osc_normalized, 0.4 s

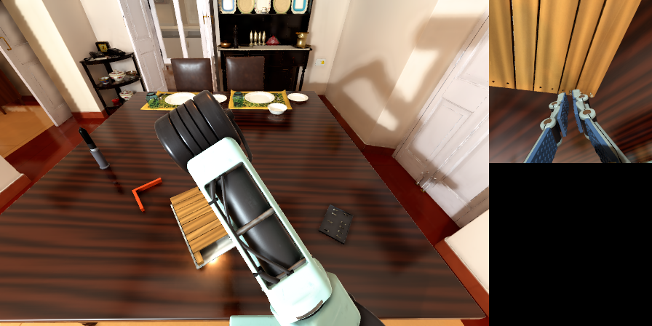R 618 180 88, 32 -19 -93, 50 86 0, 10. Base. Camera 4 134 688, 76 -1 -66, -1 -100 0

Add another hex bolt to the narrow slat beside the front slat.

[-0.002, -0.003, 0.085, 0.000, 0.000, 0.000, 0.85, 0.000, 0.000, 0.000]
